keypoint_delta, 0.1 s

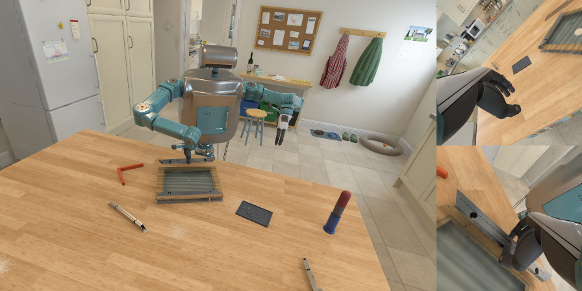R -94 672 1006, 6 100 -5, -20 6 98, 10, tips 17 29 107, 18 63 108, 6 45 63. L 367 518 1044, 1 100 0, 18 0 98, 30, tips 16 -24 124, 24 -69 125, 7 -70 125. Base. Camera 1501, 5 48 87, 99 -10 0

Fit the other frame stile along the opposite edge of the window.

R500502501499501509503500490t500509495i502490495m500500500 L500500500501500505499500496t500501500i500500500m500499500
